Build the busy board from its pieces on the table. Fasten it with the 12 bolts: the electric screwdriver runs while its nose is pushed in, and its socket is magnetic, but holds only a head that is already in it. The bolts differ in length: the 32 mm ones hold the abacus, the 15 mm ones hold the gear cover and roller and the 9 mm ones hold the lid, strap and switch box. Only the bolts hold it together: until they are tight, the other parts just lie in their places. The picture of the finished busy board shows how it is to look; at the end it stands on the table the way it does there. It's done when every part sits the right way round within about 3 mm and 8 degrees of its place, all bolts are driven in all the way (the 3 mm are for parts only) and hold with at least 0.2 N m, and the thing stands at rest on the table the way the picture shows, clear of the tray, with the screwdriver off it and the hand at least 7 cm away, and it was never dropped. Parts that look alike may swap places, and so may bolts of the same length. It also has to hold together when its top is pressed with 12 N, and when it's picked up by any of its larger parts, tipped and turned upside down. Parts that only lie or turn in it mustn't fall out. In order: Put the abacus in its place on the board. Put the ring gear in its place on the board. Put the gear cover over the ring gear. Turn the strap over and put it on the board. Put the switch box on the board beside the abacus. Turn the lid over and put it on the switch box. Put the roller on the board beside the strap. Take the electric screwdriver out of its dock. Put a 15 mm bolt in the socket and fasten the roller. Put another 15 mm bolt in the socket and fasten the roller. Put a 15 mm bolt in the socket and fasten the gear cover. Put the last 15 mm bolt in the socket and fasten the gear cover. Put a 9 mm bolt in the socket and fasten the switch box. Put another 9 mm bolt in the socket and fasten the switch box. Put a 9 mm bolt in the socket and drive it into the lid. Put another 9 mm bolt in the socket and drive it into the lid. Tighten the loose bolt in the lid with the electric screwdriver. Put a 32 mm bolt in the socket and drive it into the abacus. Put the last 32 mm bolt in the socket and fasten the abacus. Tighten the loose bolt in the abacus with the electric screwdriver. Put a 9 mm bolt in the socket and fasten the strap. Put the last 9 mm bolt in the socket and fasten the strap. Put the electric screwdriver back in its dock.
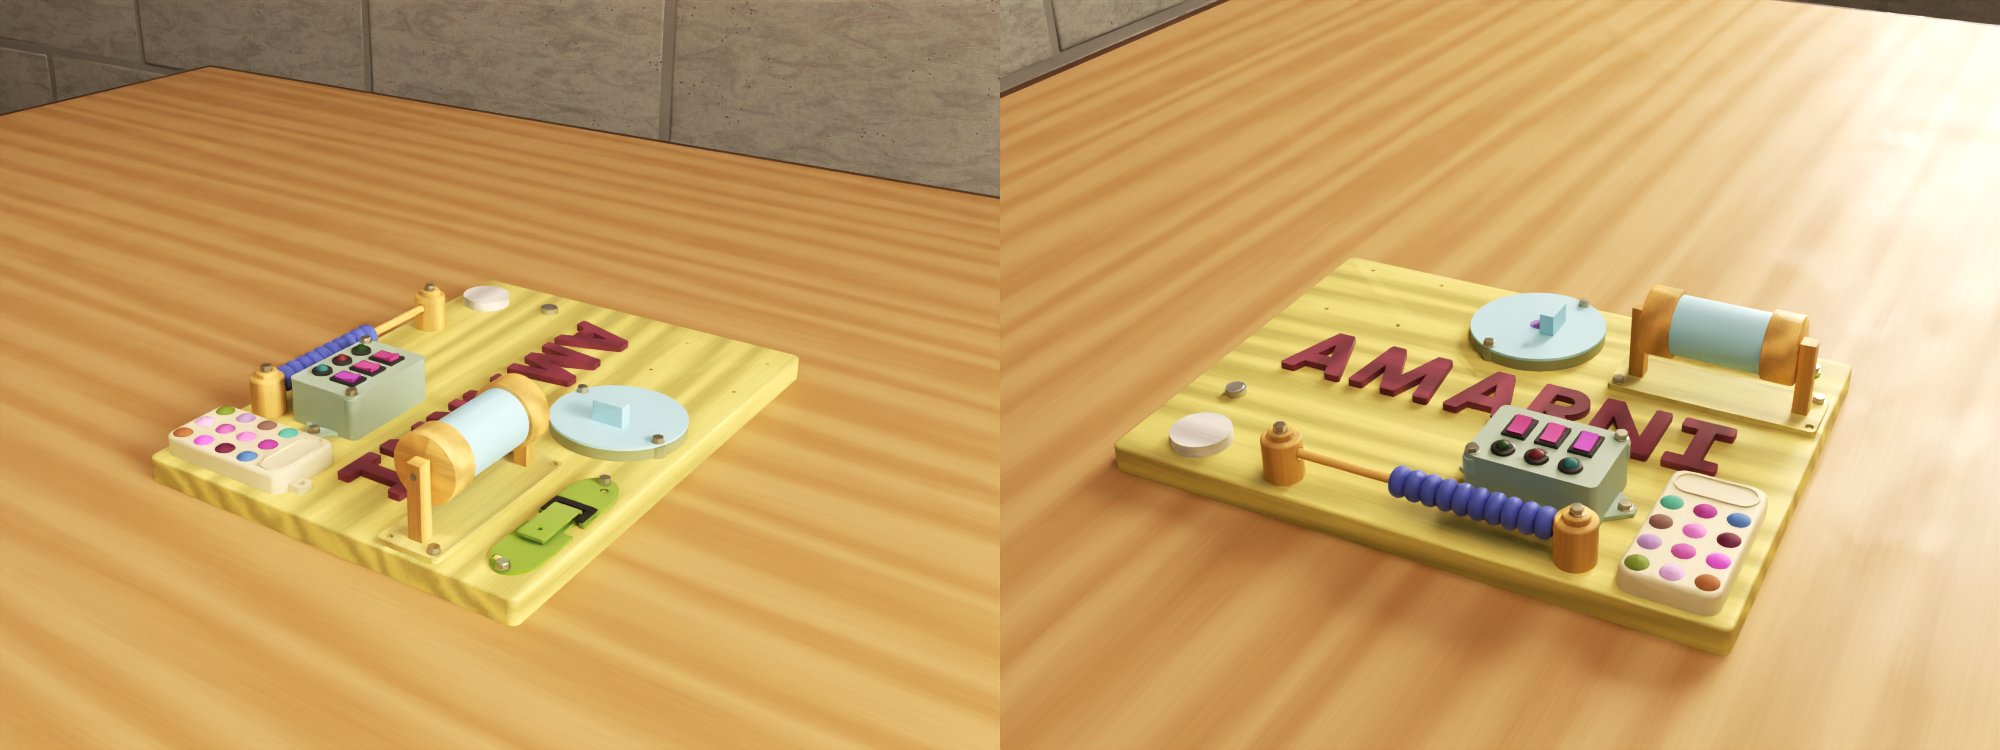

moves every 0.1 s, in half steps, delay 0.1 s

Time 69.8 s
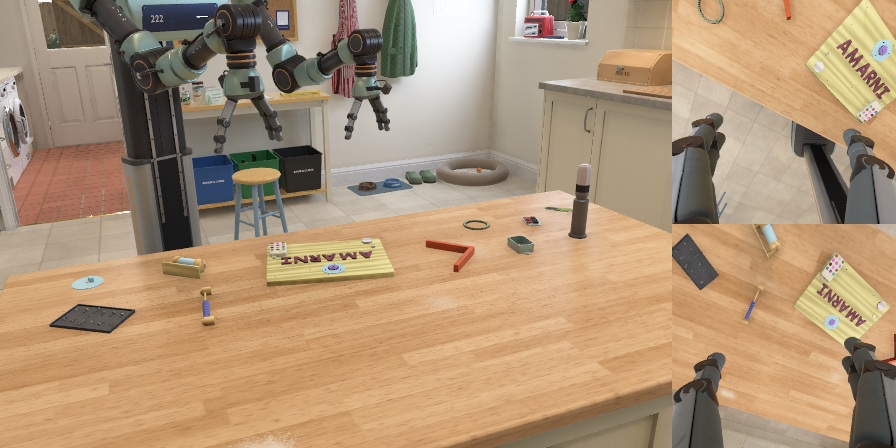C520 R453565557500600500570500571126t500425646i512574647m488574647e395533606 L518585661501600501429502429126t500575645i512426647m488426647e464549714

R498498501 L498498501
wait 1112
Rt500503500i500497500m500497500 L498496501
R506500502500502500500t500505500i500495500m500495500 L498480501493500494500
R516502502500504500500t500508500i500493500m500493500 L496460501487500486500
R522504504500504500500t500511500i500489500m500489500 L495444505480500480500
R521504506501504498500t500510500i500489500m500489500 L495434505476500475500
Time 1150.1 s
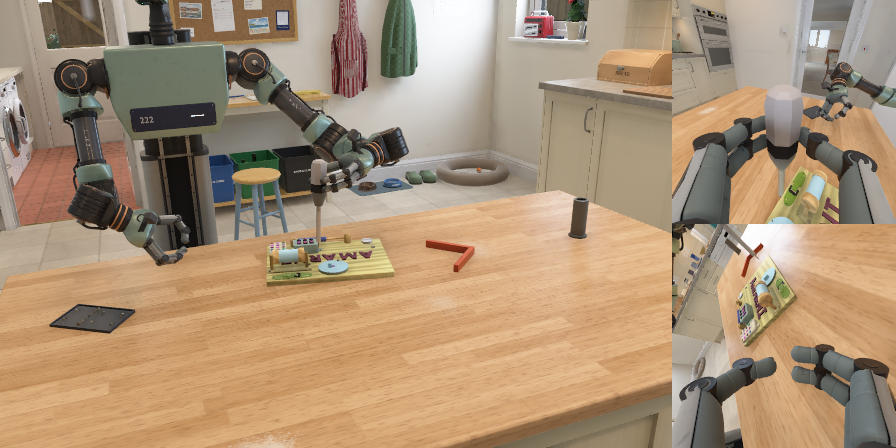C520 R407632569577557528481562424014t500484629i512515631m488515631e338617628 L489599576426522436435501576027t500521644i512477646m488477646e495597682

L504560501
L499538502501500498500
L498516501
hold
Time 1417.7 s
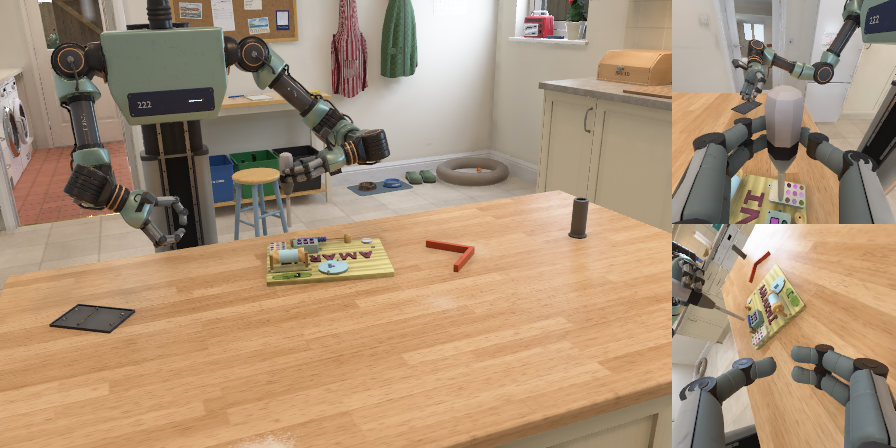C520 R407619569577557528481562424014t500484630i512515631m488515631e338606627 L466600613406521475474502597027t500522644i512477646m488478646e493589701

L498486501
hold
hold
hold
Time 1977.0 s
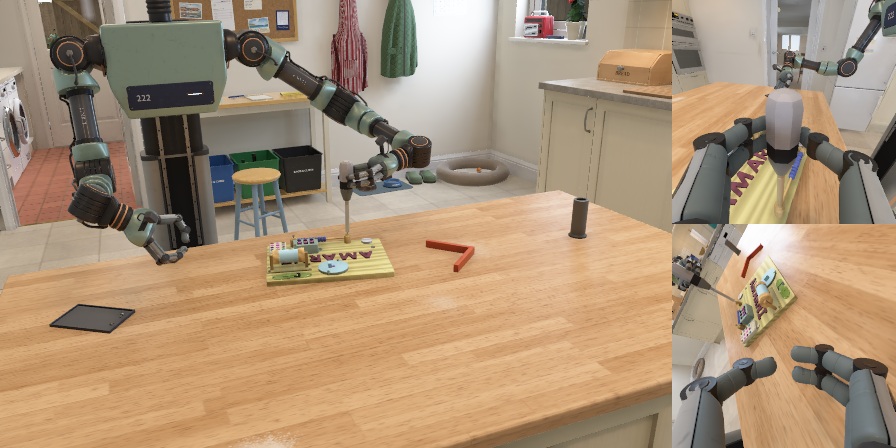C520 R407631570577558527480562424014t500484630i512515631m488515631e337603630 L503610627415516450449501586027t500522644i512478646m488478646e501574709

hold
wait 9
L497498503
L497500503
L498502501
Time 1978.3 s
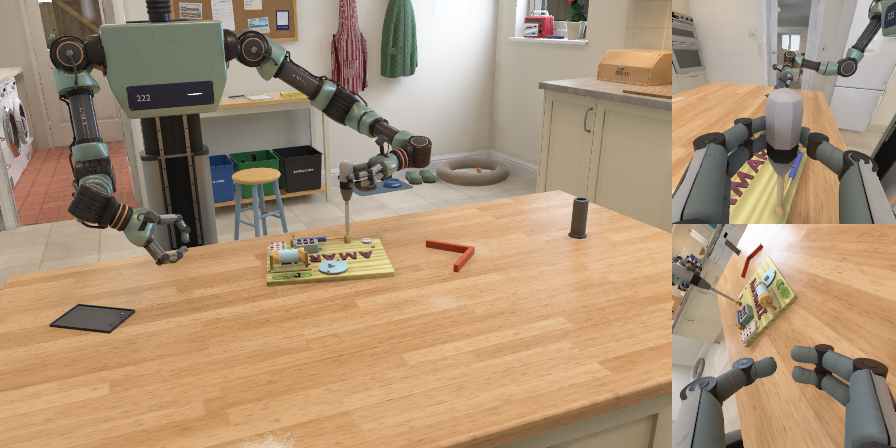C520 R407631570577558527480562424014t500484630i512515631m488515631e337603630 L503610627415516450449501586027t500522644i512478646m488478646e501574709

L496504501
hold
L498504501
hold
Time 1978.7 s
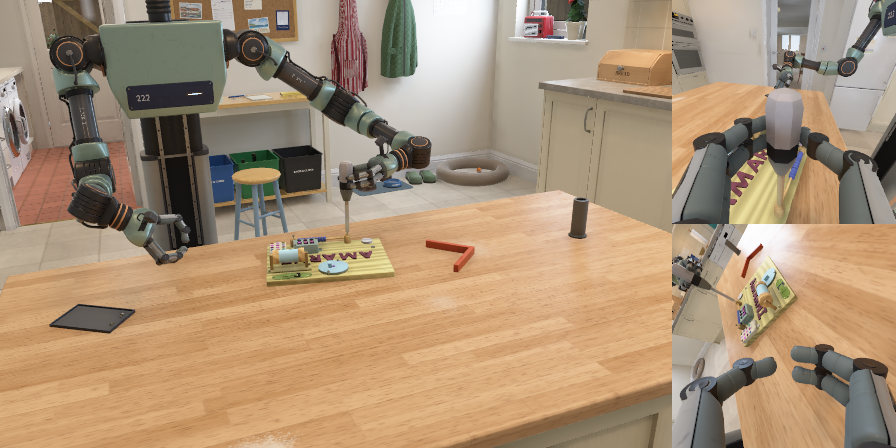C520 R407631570577558527480562424014t500484630i512515631m488515631e337603630 L503611627415516450449501586027t500522644i512478646m488478646e500575709

hold
hold
L498502501
L498504501
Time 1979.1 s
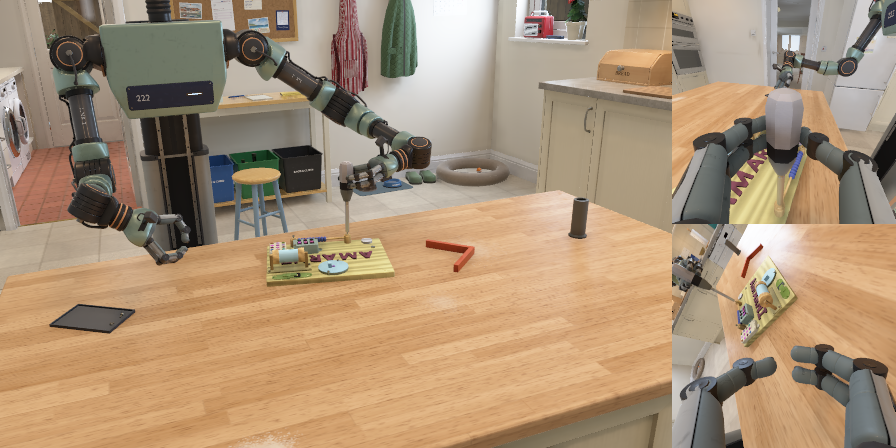C520 R407631570577558527480562424014t500484630i512515631m488515631e337603630 L503611627415516450449501586027t500522644i512478646m488478646e500575709

hold
hold
hold
hold
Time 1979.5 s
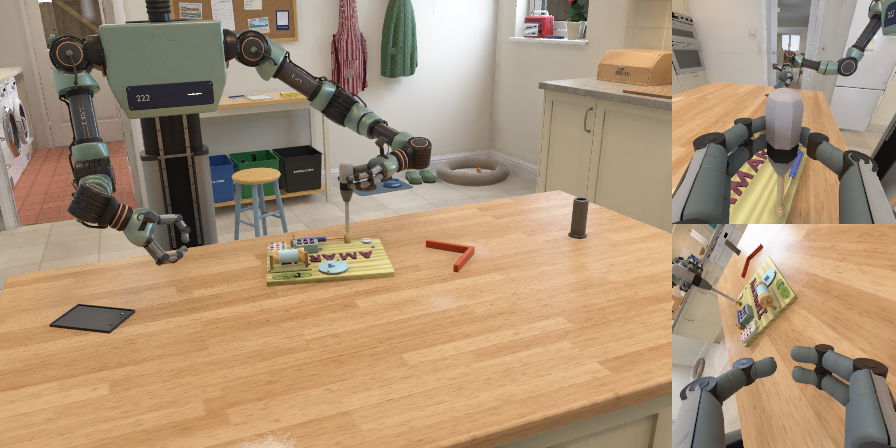C520 R407631570577558527480562424014t500484630i512515631m488515631e337603630 L503611627415516450450501586027t500522644i512478646m488478646e500575708

L498504501
hold
hold
hold
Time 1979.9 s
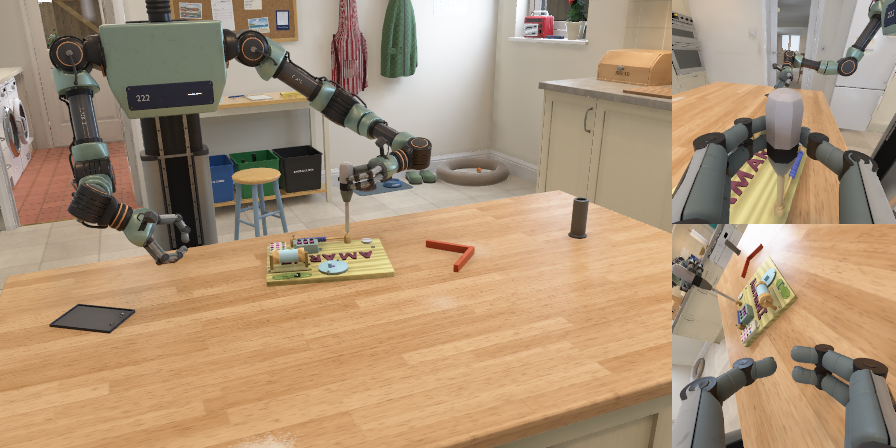C520 R407631570577558527480562424014t500484630i512515631m488515631e337603630 L503611627415515450450501586027t500522644i512478646m488478646e500575708

hold
hold
L498504501
hold
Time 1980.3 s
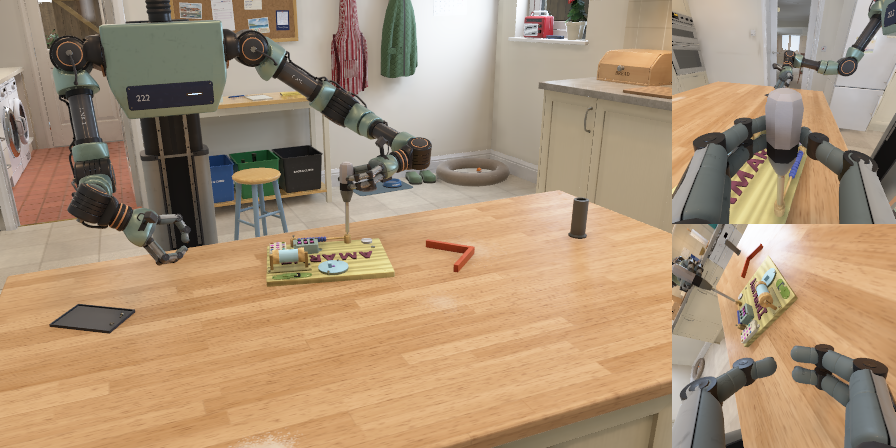C520 R407631570577558527480562424014t500484630i512515631m488515631e337603630 L503611627415516450450501586027t500522644i512478646m488478646e500575708

hold
hold
hold
hold
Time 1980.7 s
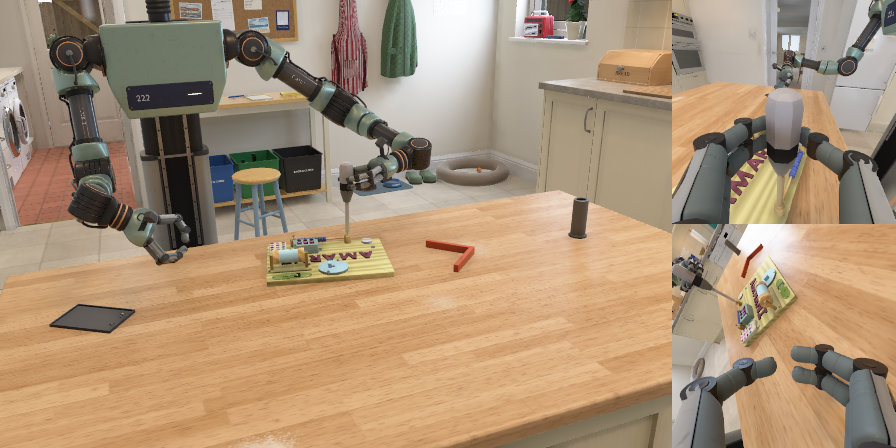C520 R407631570577558527480562424014t500484630i512515631m488515631e337603630 L503611627415515450450501586027t500522644i512478646m488478646e500575708

L498504501
hold
hold
hold
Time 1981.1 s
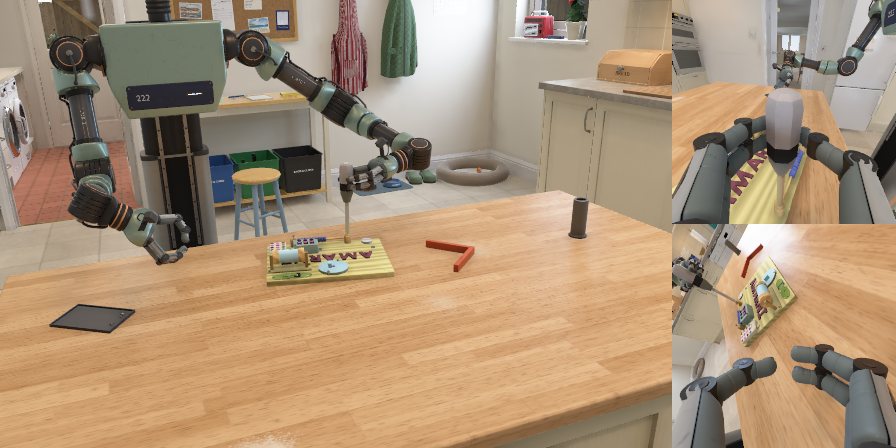C520 R407631570577558527480562424014t500484630i512515631m488515631e337603630 L503612627415515450450501586027t500522644i512478646m488478646e500575708

L498504501
hold
hold
hold
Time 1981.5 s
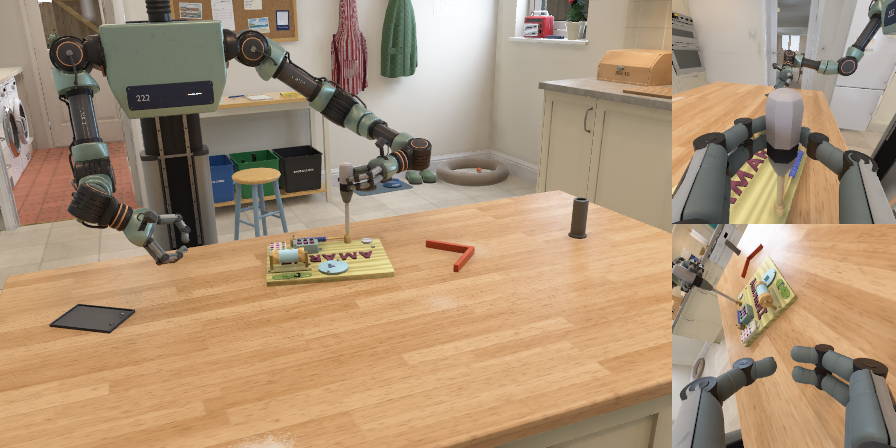C520 R407631570577558527480562424014t500484630i512515631m488515631e337603630 L503612627415515450450501586027t500522644i512478646m488478646e500576708

hold
L498504501
hold
hold
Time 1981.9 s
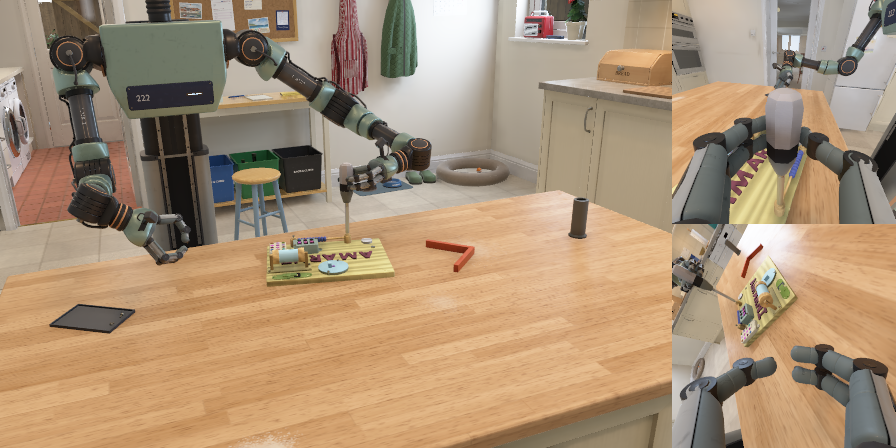C520 R407631570577558527480562424014t500484630i512515631m488515631e337603630 L503612627415515450450501586027t500522644i512478646m488478646e500576708

hold
hold
L498504501
hold
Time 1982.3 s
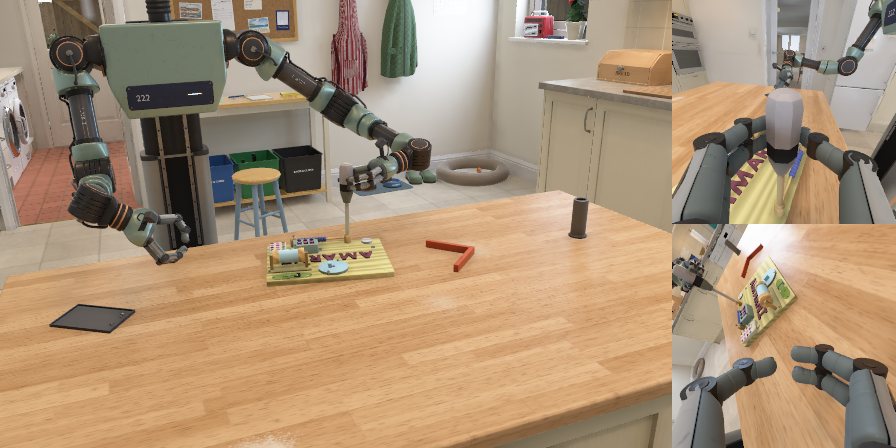C520 R407631570577558527480562424014t500484630i512515631m488515631e337603630 L503612627415515450450501586027t500522644i512478646m488478646e500576708

hold
hold
hold
L498504501
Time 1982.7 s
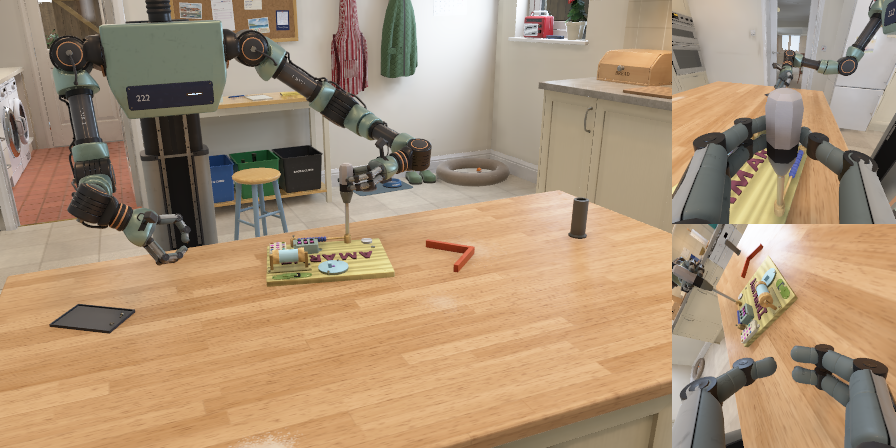C520 R407631570577558527480562424014t500484630i512515631m488515631e337603630 L503612627415515450450501586027t500522644i512478646m488478646e500576708

hold
hold
hold
hold
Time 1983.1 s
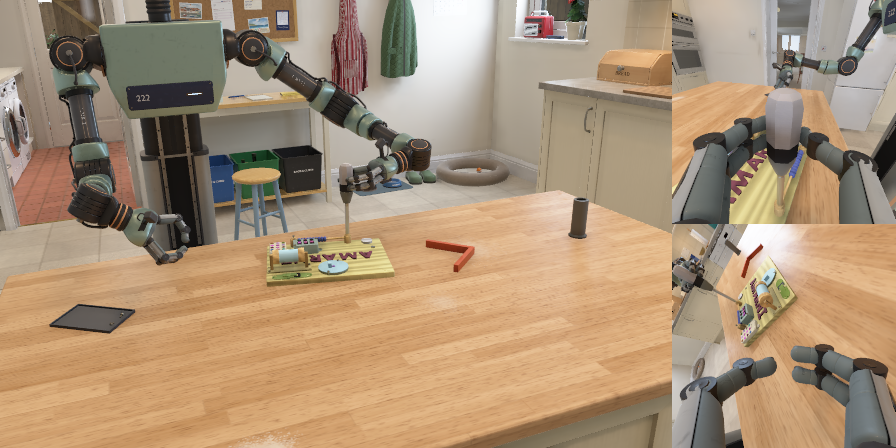C520 R407631570577558527480562424014t500484630i512515631m488515631e337603630 L503612627415515450450501586027t500522644i512478646m488478646e500576708

L498504501
hold
hold
hold
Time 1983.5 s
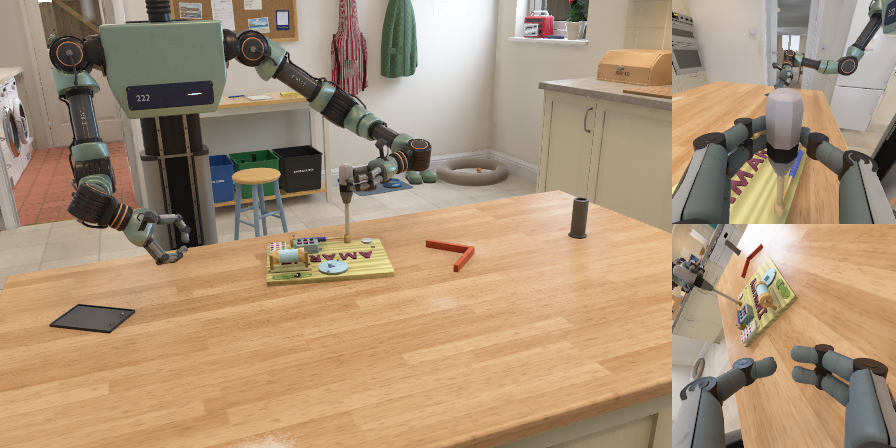C520 R407631570577558527480562424014t500484630i512515631m488515631e337603630 L503612627415515450450501586027t500522644i512478646m488478646e500576708

L499504502
hold
L498504501
hold
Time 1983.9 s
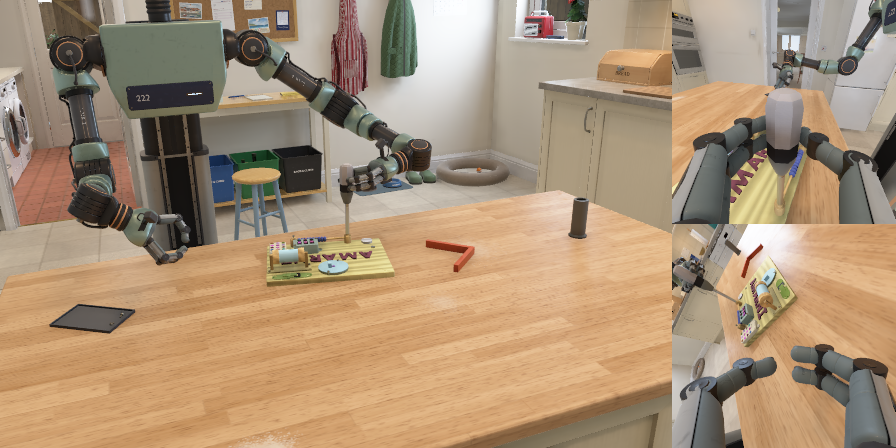C520 R407631570577558527480562424014t500484630i512515631m488515631e337603630 L503612627415515450450501586027t500522644i512478646m488478646e500576708

hold
L498504501
hold
hold
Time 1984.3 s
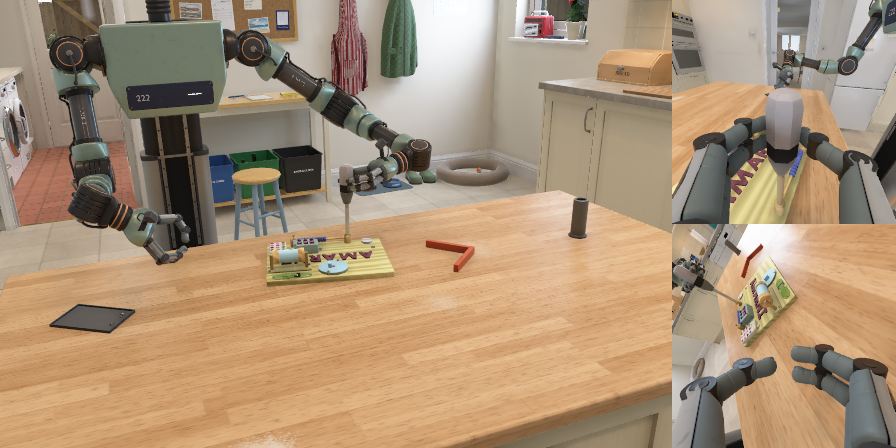C520 R407631570577558527480562424014t500484630i512515631m488515631e337603630 L503613627415515450450501586027t500522644i512478646m488478646e500576708

L498504501
hold
L498504501
hold
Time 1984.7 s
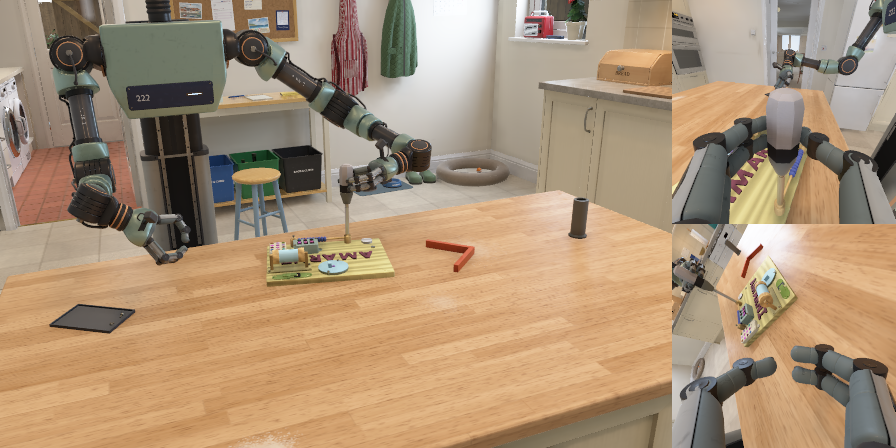C520 R407631570577558527480562424014t500484630i512515631m488515631e337603630 L503613627415515450449501586027t500523645i512478645m488479645e500576707

Lt500466483i500523492m500522492
L498504501t500467483i500524491m500523491
Lm500524491
Lm500525490
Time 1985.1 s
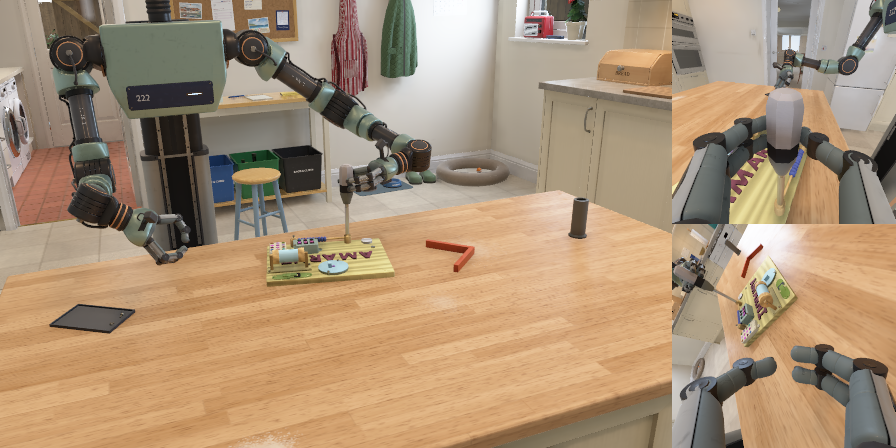C520 R407631570577558527480562424014t500484630i512515631m488515631e337603630 L503613627415515450449501586027t500522644i512478646m488478646e500576707

Lt500469484
hold
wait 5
L498502501500498500500i500526490
L497498503500494500500
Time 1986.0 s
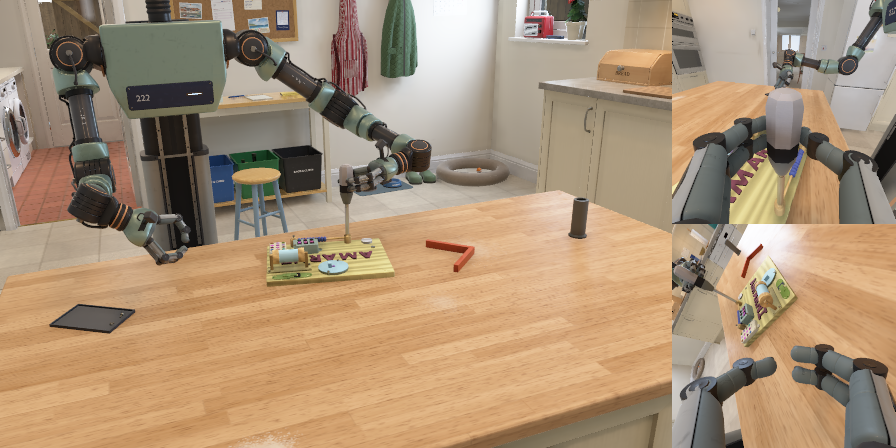C520 R407631570577558527480562424014t500484630i512515631m488515631e337603630 L503613627415515450449501586027t500522644i512478646m488478646e500576707

L497494503501490498500
L499492504501490498500
L497494503500490500500
L498494501500490500500
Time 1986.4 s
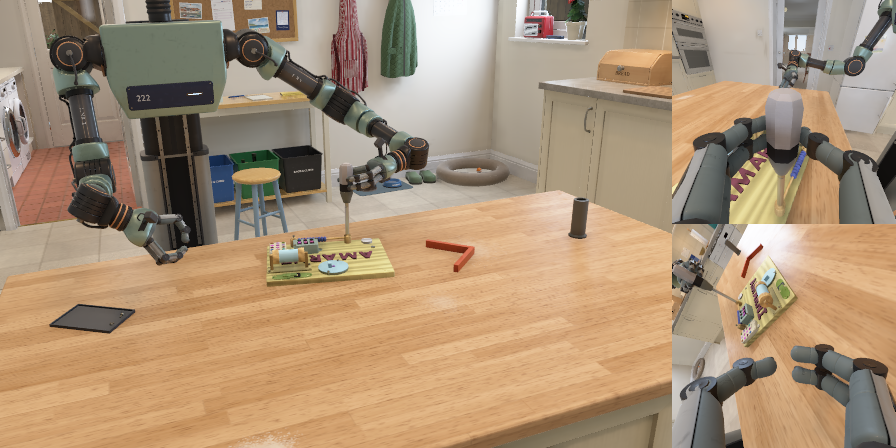C520 R407631570577558527480562424014t500484630i512515631m488515631e337603630 L503612627418516445445502583027t500522644i512477646m488478646e501573712

L498494501500496500500
L498494501500504500500
L496494501500508500500t500469485
L496494499500508500500
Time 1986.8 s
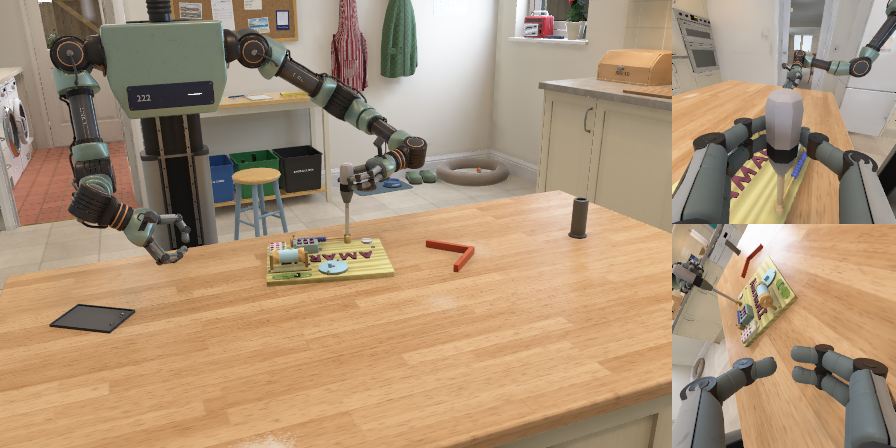C520 R407631570577558527480562424014t500484630i512515631m488515631e336603630 L503612627419516443443501582027t500522644i512477646m488478646e501572714

L498492501
L497492503500496500500
L497494503500492500500
L495496503500492500500
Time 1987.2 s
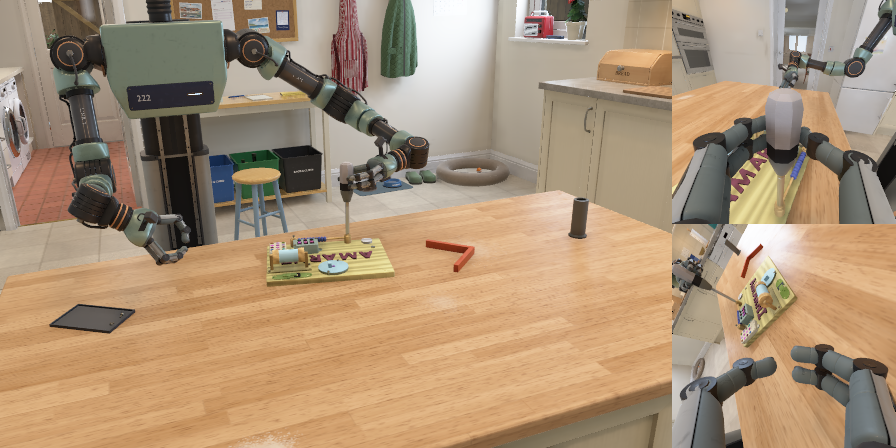C520 R407631570577558527480562424014t500484630i512515631m488515631e336603630 L504611627418516445444501583027t500522644i512477646m488478646e501572713

hold
L498496501498502499500
L498494499498508499500
L498494499500510500500
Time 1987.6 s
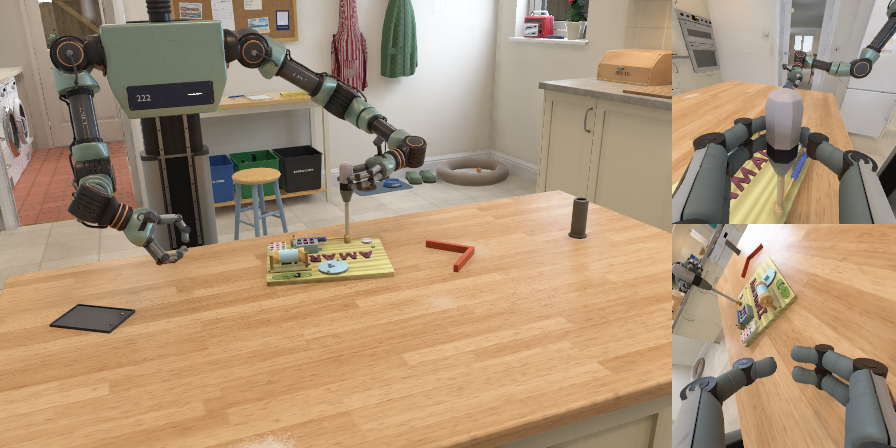C520 R407631570577558527480562424014t500484630i512515631m488515631e336603630 L503611627420515443442501581027t500522644i512477646m488478646e501571715

L498496501500504500500
L497496503500496500500
L497494505501492498500
L495492503501492498500
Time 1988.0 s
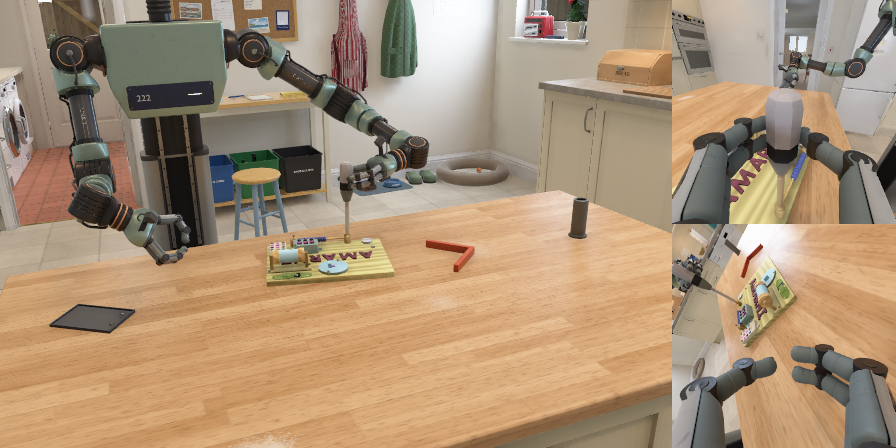C520 R407631570577558527480562424014t500484630i512515631m488515631e336603630 L504611627418515445444501583027t500522644i512477646m488478646e501572713

L496492501500496500500
L498492501500504500500
hold
hold
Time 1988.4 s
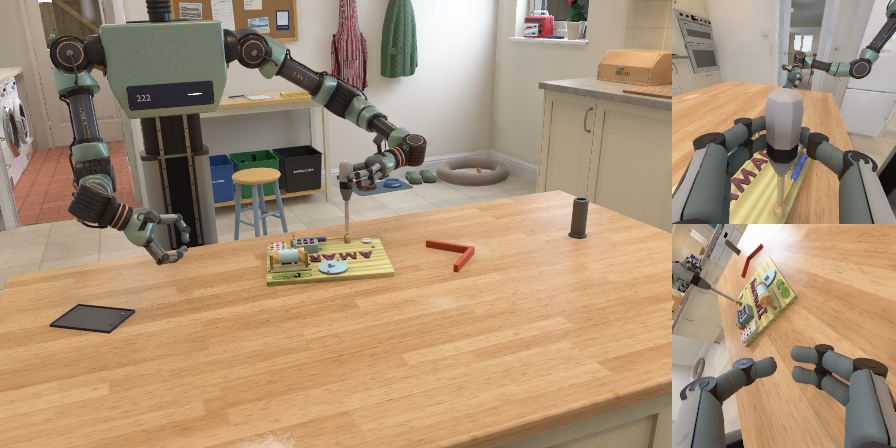C520 R407631570577558527480562424014t500484630i512515631m488515631e337603630 L503610627419516443442501582027t500522644i512477646m488478646e502570715

L498496501
hold
hold
hold
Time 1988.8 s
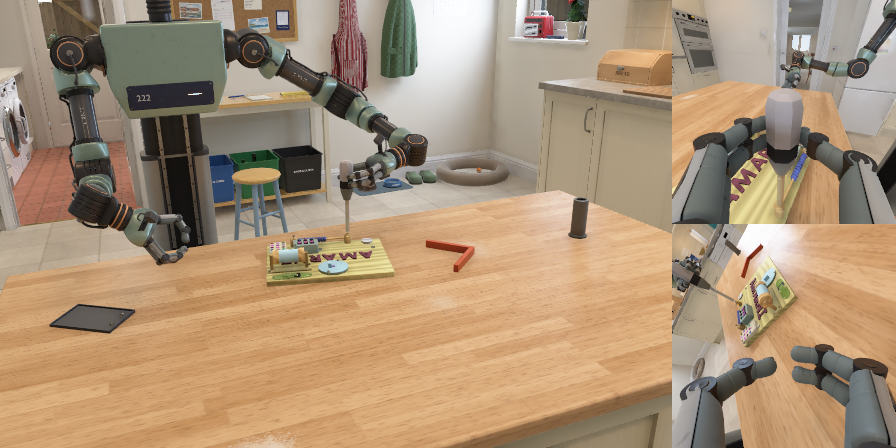C520 R407631570577558527480562424014t500484630i512515631m488515631e337603630 L503610627419516444443501582027t500522644i512477646m488478646e502571715

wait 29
L498490501
L498474501
L491460502500504500500
L467456499500510500500
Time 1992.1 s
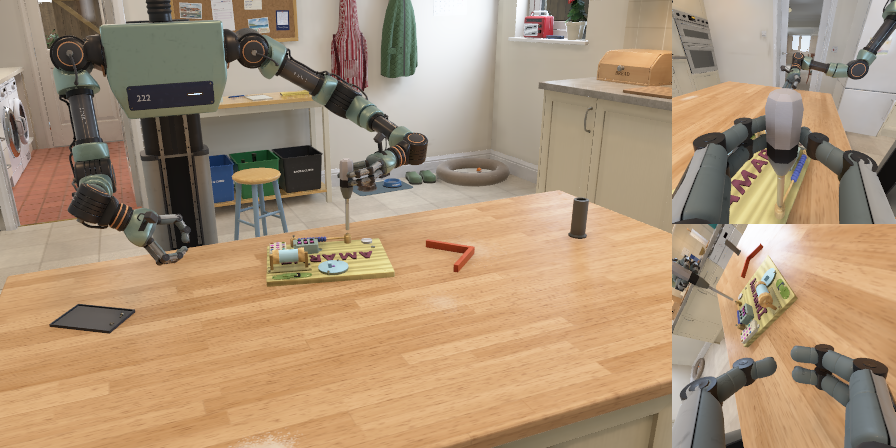C520 R407631570577558527480562424014t500484630i512515631m488515631e336603630 L504608627419516443443501582027t500522644i512477646m488478646e502569715

L441462495500518500500
L420478489500526500500
L408488488498530499500
L404492489498530499500
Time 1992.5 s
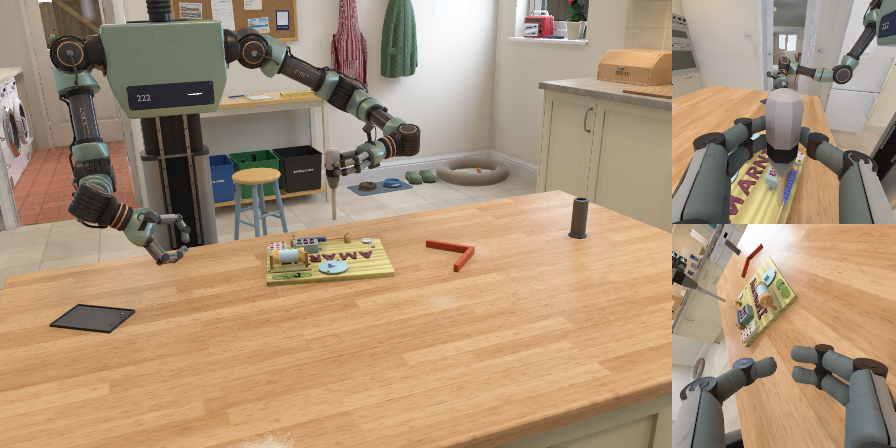C520 R407631570577558527480562424014t500484630i512515631m488515631e336603630 L492601626412516455454501589027t500522644i512477646m488478646e503567716

L405494491501530498500
L409498490501530498500
L426506489500526500500
L456520493500514500500
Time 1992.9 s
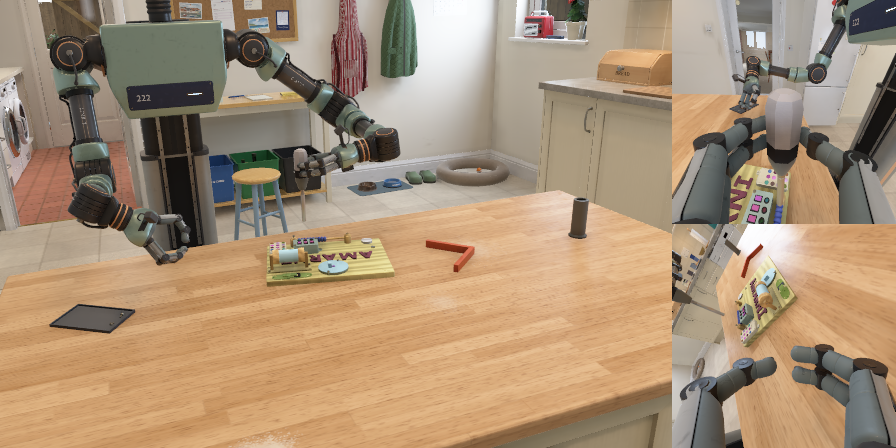C520 R407631570577558527480562424014t500484630i512515631m488515631e337603630 L472601624404517476476501597027t500522644i512477646m488478646e497579710

L484526498
L497516503
hold
hold
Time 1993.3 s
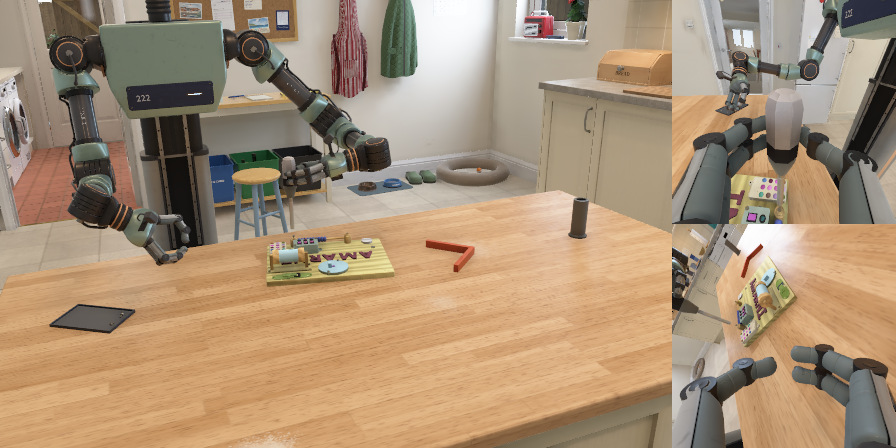C520 R407631570577558527480562424014t500484630i512515631m488515631e337603630 L467606623403516482482501598027t500522644i512477646m488478646e491586705

hold
hold
hold
L498496501
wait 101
L498498501
L498502501
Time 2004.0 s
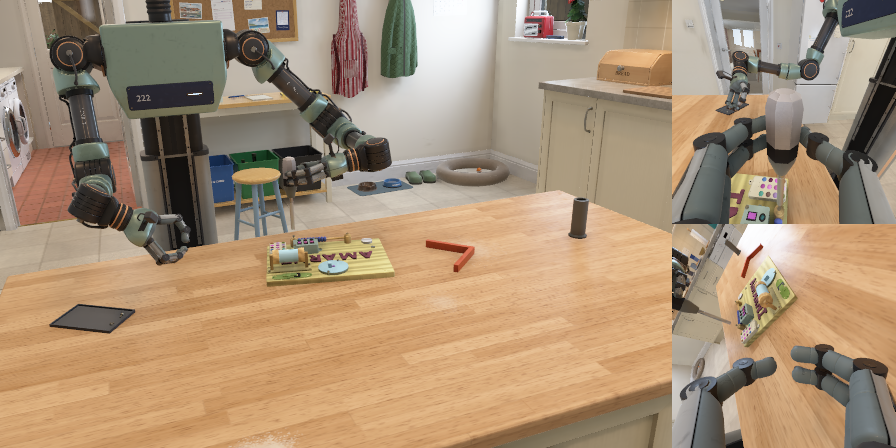C520 R407631570577558527480562424014t500484630i512515631m488515631e337603630 L467606623403517482481501598027t500522644i512477646m488478646e491586705

L498506501
L498508501
L498506501
L498506501
